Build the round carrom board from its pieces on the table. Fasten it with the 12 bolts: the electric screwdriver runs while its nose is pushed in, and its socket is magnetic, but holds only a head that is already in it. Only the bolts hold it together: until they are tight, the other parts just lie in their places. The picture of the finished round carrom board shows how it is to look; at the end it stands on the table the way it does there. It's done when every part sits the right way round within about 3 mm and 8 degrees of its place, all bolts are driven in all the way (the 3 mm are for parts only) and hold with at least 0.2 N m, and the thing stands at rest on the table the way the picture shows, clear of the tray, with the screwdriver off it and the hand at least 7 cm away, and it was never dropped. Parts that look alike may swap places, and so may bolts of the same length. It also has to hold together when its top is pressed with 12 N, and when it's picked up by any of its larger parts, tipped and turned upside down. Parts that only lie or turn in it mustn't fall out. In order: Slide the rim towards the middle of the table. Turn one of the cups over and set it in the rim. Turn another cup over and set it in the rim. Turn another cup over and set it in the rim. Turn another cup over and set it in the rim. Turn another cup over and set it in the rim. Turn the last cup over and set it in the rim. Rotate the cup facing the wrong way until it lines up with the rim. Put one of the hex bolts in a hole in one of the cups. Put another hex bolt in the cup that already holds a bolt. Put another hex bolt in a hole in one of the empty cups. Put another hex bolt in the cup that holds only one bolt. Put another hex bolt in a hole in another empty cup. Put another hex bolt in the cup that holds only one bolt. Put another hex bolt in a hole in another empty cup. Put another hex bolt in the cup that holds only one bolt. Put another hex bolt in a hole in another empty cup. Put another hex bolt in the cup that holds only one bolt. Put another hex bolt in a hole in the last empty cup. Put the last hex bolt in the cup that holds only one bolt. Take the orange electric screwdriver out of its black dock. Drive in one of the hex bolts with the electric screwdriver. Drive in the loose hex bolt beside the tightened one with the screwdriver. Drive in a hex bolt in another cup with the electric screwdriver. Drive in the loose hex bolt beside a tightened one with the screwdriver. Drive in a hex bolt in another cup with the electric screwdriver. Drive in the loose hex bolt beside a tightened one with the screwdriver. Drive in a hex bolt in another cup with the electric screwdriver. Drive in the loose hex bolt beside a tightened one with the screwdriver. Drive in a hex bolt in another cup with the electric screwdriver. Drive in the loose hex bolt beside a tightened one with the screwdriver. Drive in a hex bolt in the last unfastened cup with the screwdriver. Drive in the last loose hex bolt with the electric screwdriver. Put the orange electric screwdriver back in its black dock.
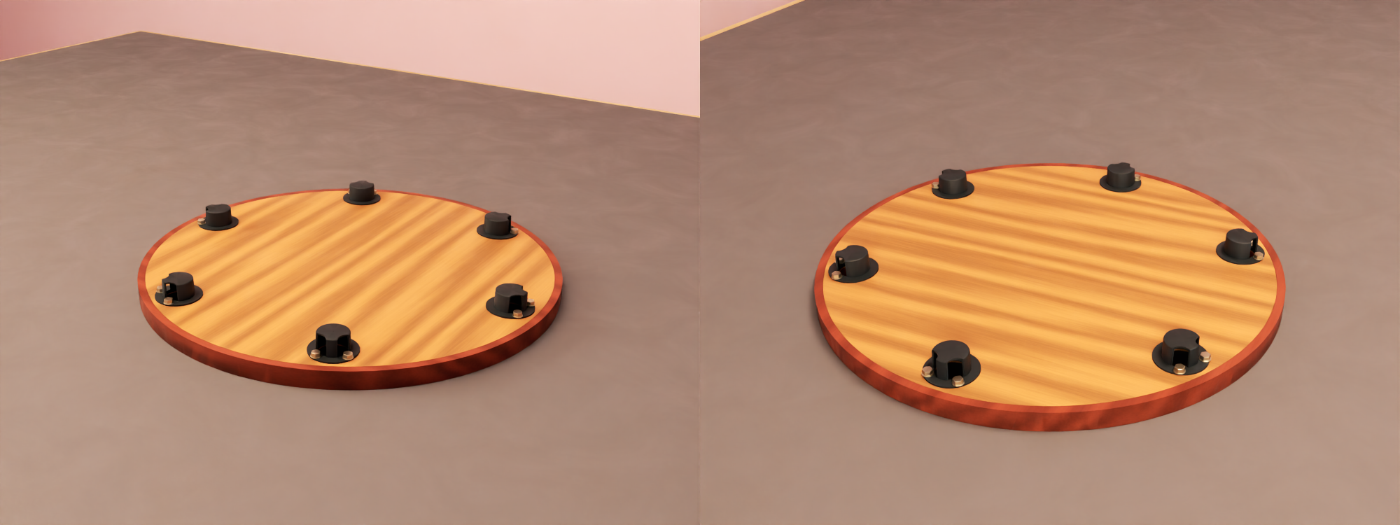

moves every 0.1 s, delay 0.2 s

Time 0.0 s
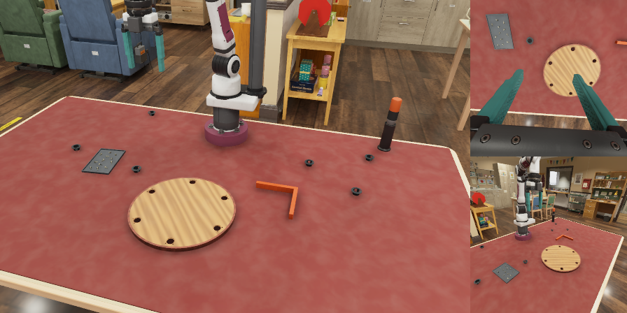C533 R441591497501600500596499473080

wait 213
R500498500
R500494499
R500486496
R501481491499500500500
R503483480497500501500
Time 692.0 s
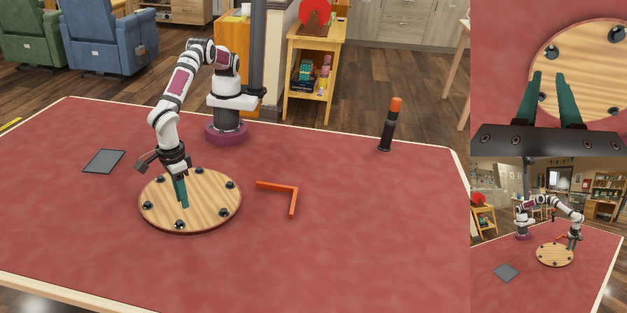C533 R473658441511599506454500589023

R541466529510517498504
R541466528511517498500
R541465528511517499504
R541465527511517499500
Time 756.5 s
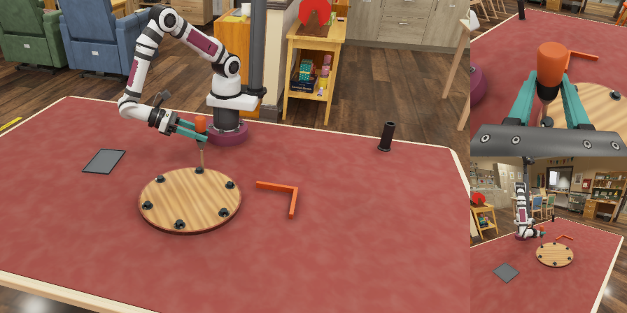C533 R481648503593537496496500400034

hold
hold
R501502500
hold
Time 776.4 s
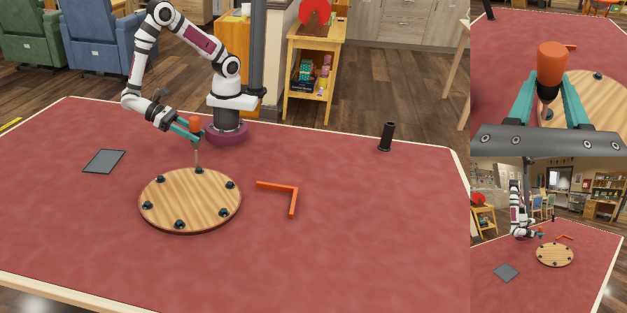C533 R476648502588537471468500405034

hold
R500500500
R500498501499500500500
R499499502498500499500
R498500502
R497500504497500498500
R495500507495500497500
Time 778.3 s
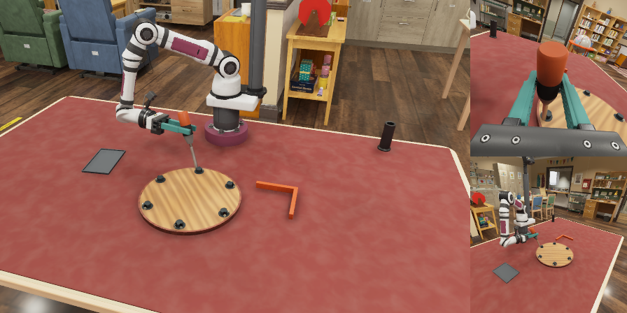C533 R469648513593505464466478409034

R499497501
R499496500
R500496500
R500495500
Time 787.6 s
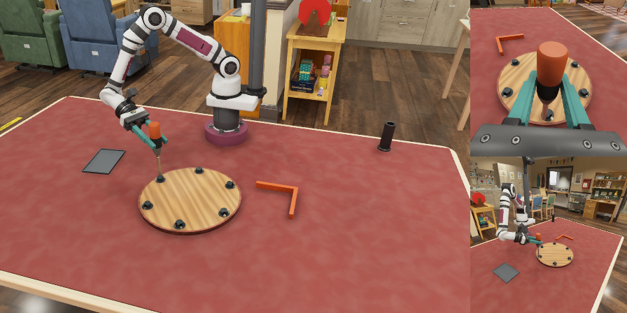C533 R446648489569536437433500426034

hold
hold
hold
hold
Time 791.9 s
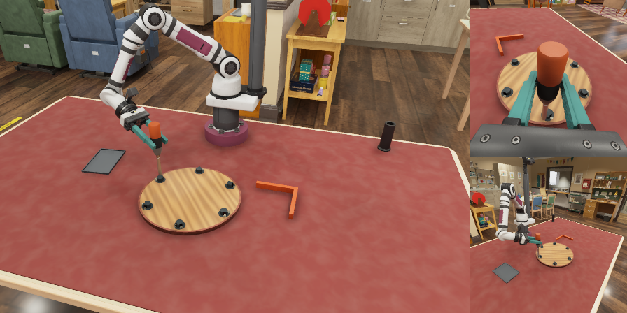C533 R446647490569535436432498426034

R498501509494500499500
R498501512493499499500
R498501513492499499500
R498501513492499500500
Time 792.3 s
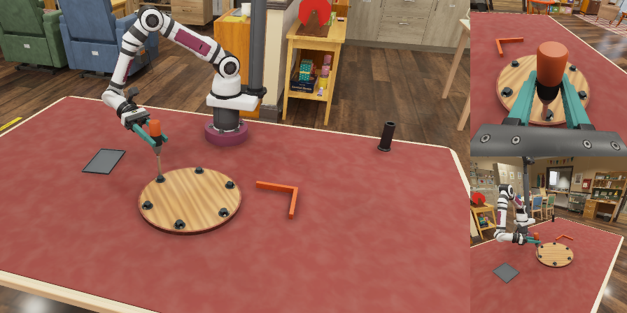C533 R446647493569527433432492427034

R498502512492500500500
R497503512492500499500
R497503512492499499500
R498503512492499500500
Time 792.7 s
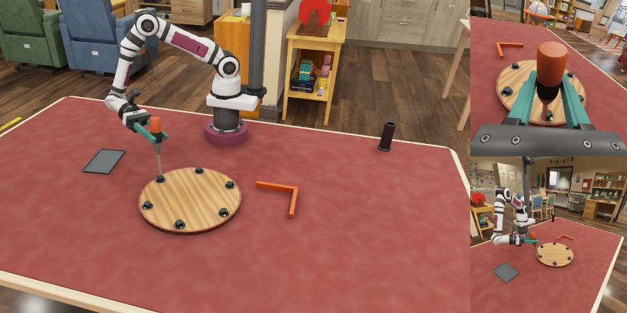C533 R445647497569518430432484429034

R499503510493500500500
R500503508494500500500
R500502506496500500500
R500501504
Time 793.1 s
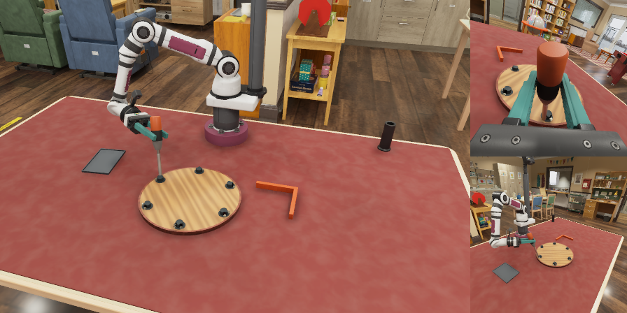C533 R445648502569506428432475431034

R499499502
R499498501
R500496501
R500495501
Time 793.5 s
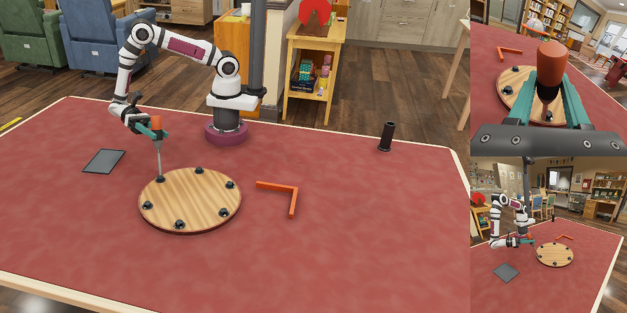C533 R444648503570506428432474432034

R500494501
R500494500
R500492498501500500500
R500489495503499500500
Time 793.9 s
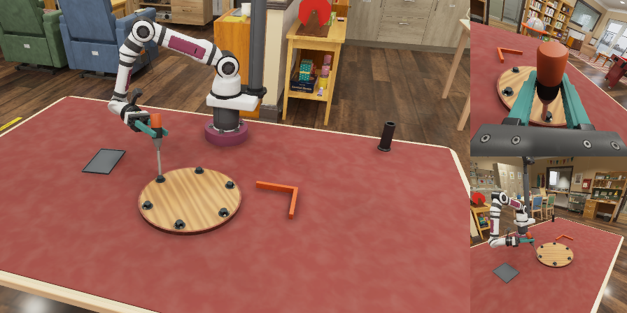C533 R444646503569506428432474432034

R500488489506500501500
R498490481510500502500
R497494474514500502500
R497497469517500502500
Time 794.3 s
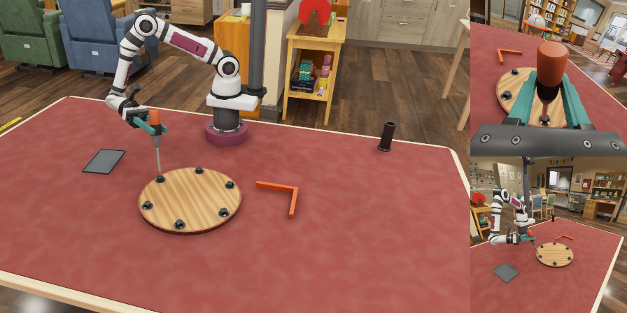C533 R444642500570511429432478430034

R497498468517501503500
R497499471515501503500
R498501478511501502500
R499506487507501501500
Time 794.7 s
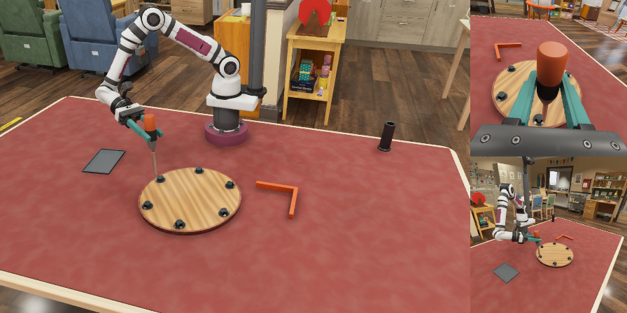C533 R443641486570532436433495426034

R499508494
R500505498501501500500
hold
hold
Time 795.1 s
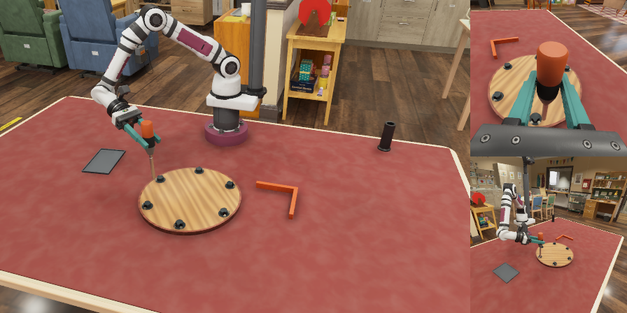C533 R442644483569536437433500426034

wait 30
R500500502
R500500504
R500500506
R500501506
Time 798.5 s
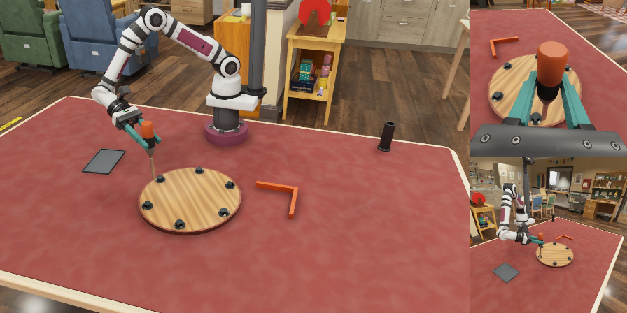C533 R443644483569536437433499426034

R500501505
R500502503
R500502501
R500502500
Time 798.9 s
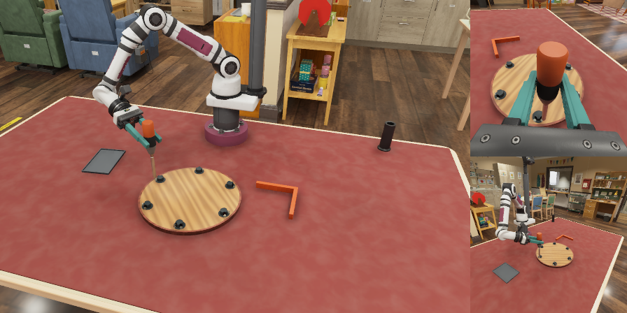C533 R443644485569536437433500426034

R500502500
hold
R501501500
R501501500
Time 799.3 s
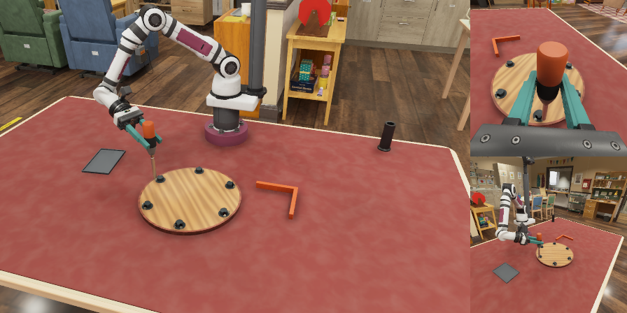C533 R443645485569536437433500426034

R501501500
R501501501
R501501500
R500502500
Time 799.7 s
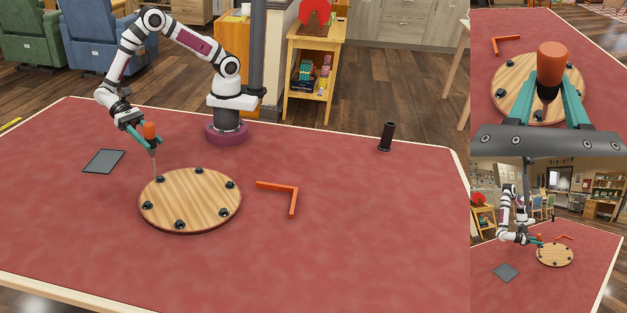C533 R443646485569536437433499426034

R500502499
R500503500
R500503500
R500504500
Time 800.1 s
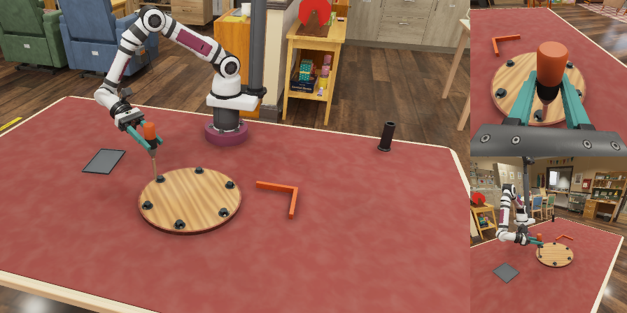C533 R443646485569537437433500426034

R501504500
hold
R500503500
hold
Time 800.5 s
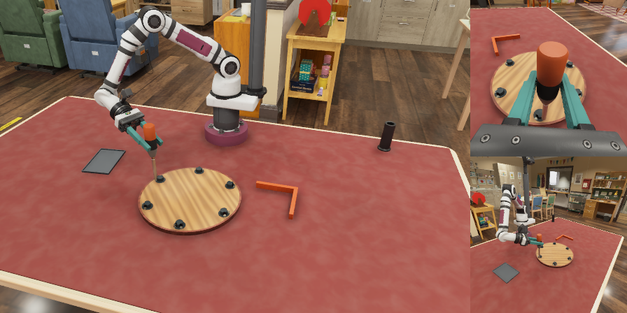C533 R443647485569536437433500426034

R500504500
hold
hold
hold
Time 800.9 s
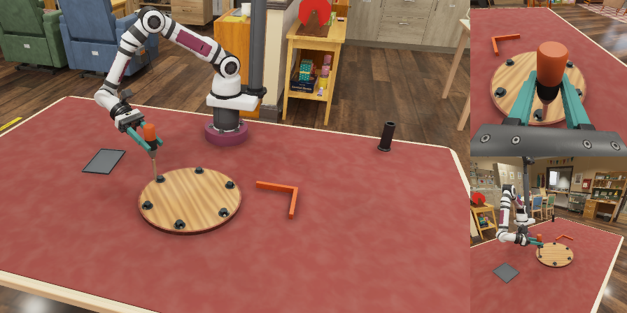C533 R443648485569536437433500426034

hold
hold
hold
hold
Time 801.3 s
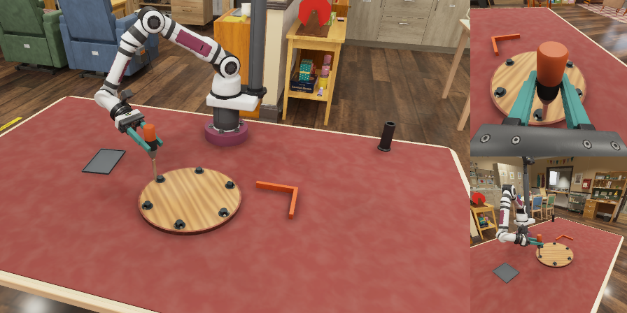C533 R443648485569536437433500426034

R500503500
hold
hold
hold
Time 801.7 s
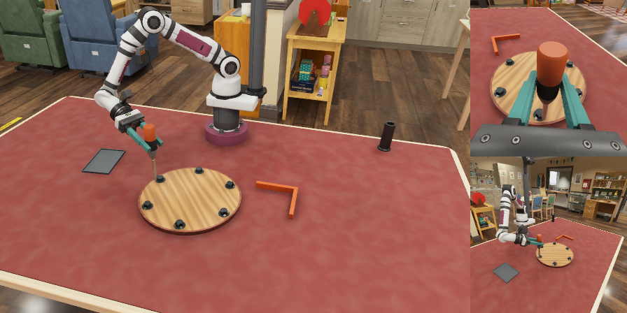C533 R443648485569536437433500426034

hold
hold
hold
hold
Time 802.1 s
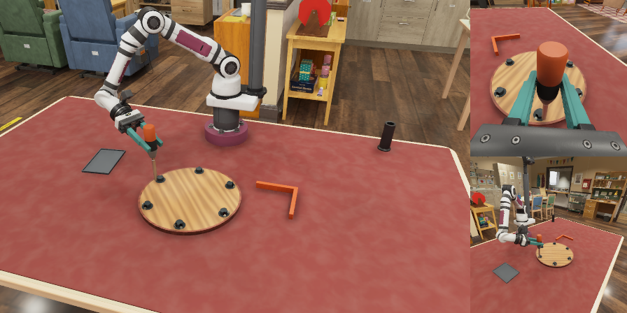C533 R443648485569536437433500426034

hold
R501503500
hold
hold
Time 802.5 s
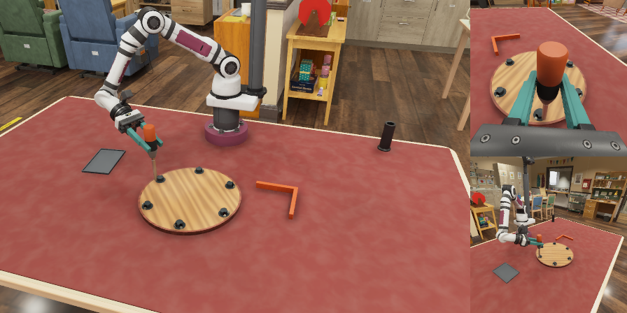C533 R443648485569536437433500426034

R500502500
hold
hold
hold
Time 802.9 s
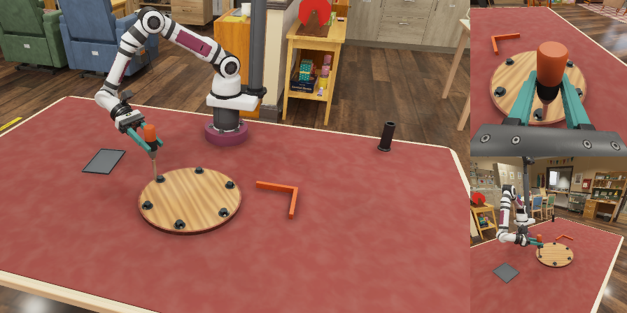C533 R443648485569536437433500426034

R501502500
hold
R500503500
hold
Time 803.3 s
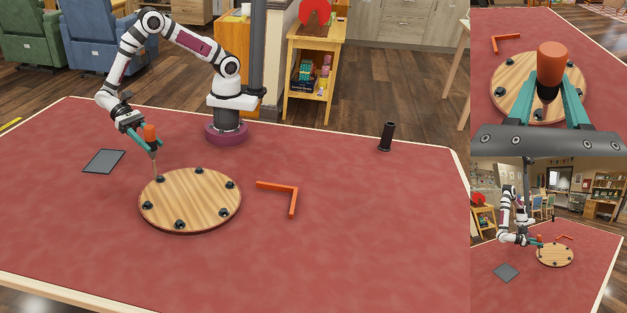C533 R443648485569536438433499426034

hold
hold
hold
hold
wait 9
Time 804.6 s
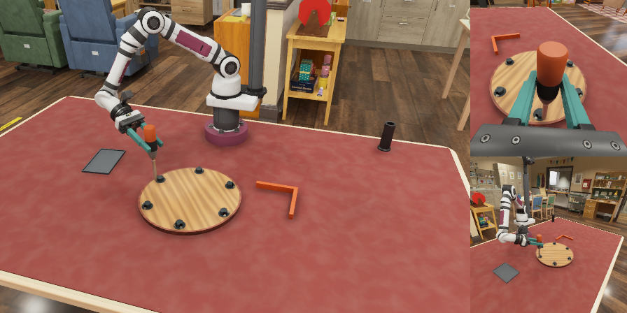C533 R443648485569536437433500426034

hold
hold
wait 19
R500500499501500500500
R500499499
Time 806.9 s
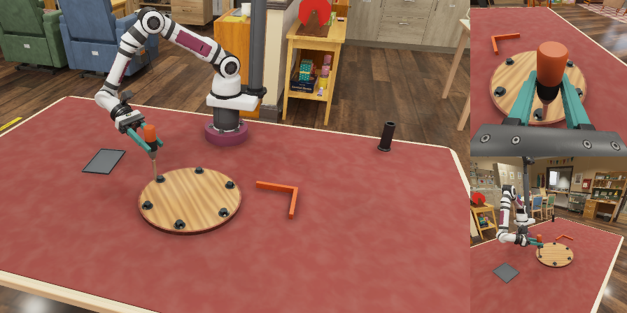C533 R443648485569536437433500426034

R499500499502500499500
R498501498502500499500
R497501496504500498500
R495501494505500496500
